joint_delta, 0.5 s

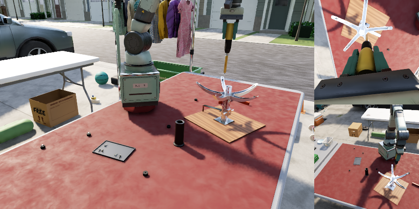R joints 33 15 3 94 -1 70 -90, 388 -260 430, 1 -1 -100, -87 50 -1, 34. Camera -134 -1239 548, 18 90 -40, 98 -19 1

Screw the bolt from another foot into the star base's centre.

R478534473586507380495466
